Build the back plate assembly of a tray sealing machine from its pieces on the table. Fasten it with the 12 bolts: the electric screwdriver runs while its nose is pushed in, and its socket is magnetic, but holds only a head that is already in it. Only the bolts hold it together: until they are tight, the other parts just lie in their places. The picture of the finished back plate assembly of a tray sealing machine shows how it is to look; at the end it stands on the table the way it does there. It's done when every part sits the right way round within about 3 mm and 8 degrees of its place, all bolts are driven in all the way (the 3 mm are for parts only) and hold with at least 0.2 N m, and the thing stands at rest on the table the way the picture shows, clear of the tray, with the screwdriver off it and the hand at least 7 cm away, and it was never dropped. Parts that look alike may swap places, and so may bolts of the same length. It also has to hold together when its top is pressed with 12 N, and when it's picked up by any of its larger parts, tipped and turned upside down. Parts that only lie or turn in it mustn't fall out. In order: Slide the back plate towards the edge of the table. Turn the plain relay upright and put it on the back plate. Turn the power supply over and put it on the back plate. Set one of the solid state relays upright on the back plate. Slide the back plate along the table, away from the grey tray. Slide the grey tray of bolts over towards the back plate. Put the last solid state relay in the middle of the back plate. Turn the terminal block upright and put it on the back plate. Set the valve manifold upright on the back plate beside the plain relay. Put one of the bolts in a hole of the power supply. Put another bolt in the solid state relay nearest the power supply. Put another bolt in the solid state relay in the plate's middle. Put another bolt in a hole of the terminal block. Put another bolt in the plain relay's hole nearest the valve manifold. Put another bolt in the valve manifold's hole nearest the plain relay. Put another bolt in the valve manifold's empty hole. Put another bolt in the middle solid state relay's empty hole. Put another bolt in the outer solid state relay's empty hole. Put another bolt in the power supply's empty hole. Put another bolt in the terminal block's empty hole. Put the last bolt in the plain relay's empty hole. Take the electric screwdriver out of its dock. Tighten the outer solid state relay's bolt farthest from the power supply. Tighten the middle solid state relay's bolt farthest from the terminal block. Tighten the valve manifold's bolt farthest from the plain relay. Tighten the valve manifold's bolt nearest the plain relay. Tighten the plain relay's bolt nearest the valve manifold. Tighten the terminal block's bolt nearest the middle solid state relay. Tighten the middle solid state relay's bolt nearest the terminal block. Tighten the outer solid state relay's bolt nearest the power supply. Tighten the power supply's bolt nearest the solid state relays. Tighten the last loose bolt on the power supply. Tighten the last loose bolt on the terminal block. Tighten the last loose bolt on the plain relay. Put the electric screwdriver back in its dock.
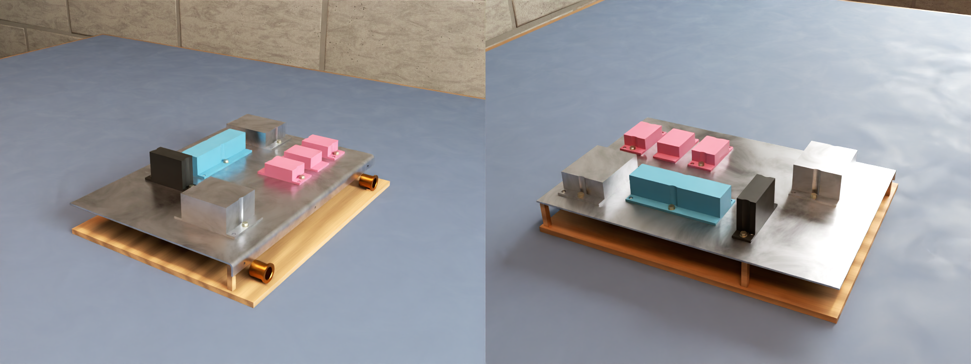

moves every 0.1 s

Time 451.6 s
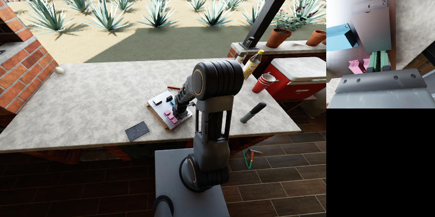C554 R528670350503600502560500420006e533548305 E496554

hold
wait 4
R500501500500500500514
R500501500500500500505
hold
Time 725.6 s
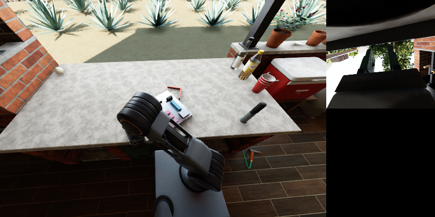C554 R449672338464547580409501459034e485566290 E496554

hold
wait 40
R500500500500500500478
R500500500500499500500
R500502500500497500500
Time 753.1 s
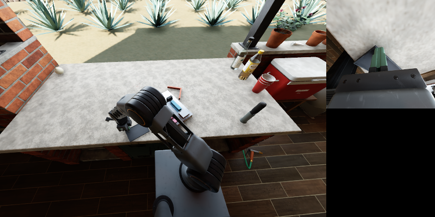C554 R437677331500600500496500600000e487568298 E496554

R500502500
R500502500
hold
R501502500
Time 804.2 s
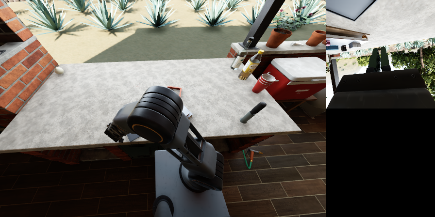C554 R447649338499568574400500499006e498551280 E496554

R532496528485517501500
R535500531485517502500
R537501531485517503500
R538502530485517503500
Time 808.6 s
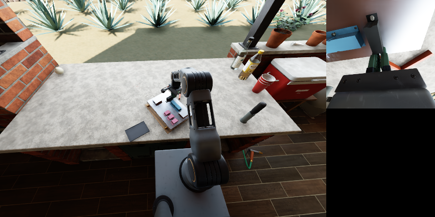C554 R521669399498600498441500581006e531573329 E496554

hold
R500502500
R500503500
R500500500
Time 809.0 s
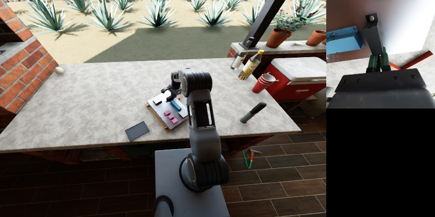C554 R521669399498600498441500581006e531574330 E496554

hold
hold
hold
hold
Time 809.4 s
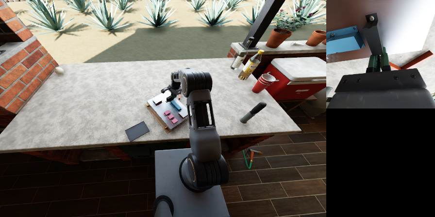C554 R521669399498600498441500581006e531574330 E496554

hold
hold
hold
hold
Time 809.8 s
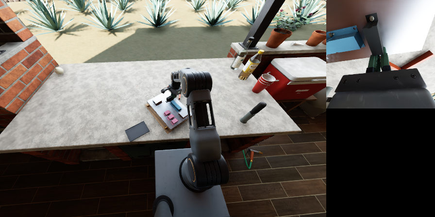C554 R521669399498600498441500581006e531574330 E496554

R500501500
hold
R500502500
hold
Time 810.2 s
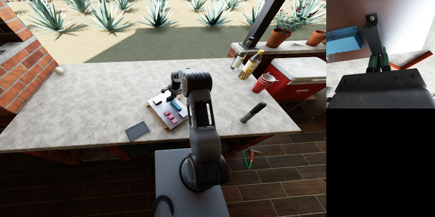C554 R521669399498600498441500581006e531574330 E496554

hold
hold
R501502500
R501501500
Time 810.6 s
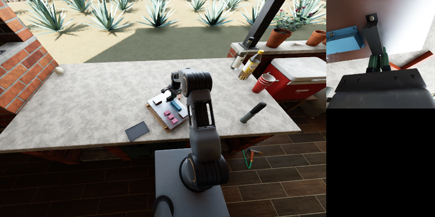C554 R521669399497600498441500581006e531574330 E496554

R501501500500500500500
hold
R500502501
hold
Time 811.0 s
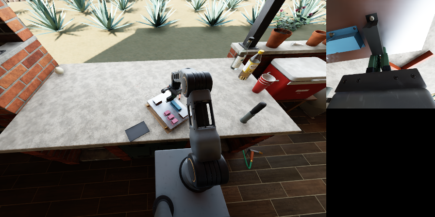C554 R521669399497600498441500581006e532574330 E496554

R499501500
hold
R500501499
hold
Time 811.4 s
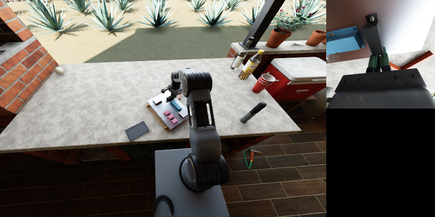C554 R521669399497600498441500581006e531573330 E496554

R501501500
R502502500
R501502501
hold
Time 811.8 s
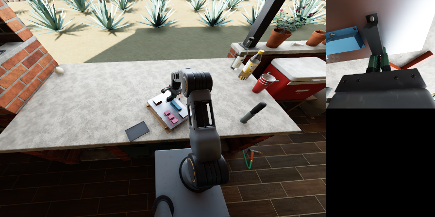C554 R521670399497600498441500581006e532574330 E496554

R500501501
hold
R499501500
hold
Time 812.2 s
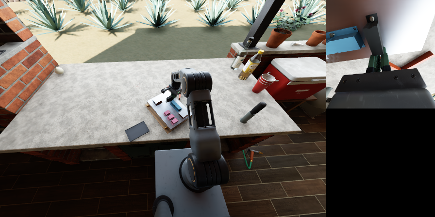C554 R521669399497600498441500581006e531574330 E496554

hold
hold
hold
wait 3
R500499500
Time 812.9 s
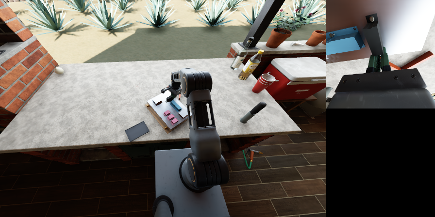C554 R521669399497600498441500581006e531574330 E496554

R500498500
hold
hold
R500501500
R500502500
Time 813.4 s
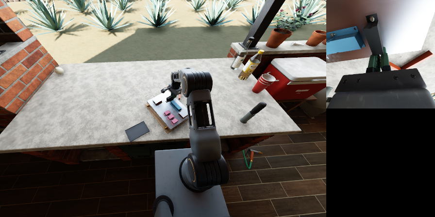C554 R521669399497600498441500581006e531573329 E496554

R500502500
R500502500
R500503500
R500500500
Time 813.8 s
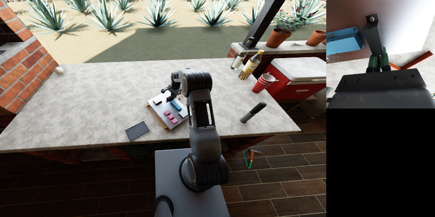C554 R521670399497600498441500581006e531574330 E496554

hold
hold
hold
hold
hold
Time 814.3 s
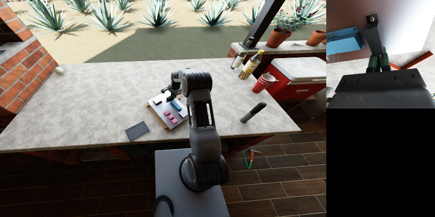C554 R521670399497600498441500581006e531573330 E496554

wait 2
R500501501
hold
R500502501
hold
R499501500
hold
R500501499
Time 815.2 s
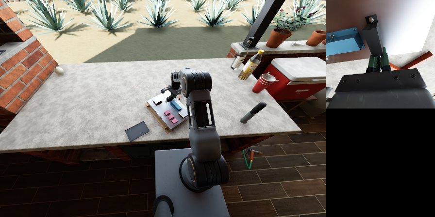C554 R521670399497600498441500581006e531574330 E496554

hold
R501500500
R501501500
R501502500
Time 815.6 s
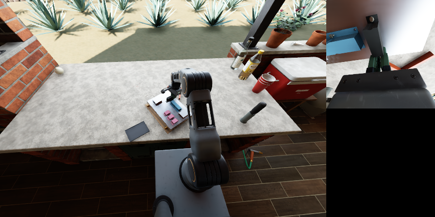C554 R521670399497600498441500581006e531574330 E496554

R501502500
R501501501
hold
R501501502500500500500
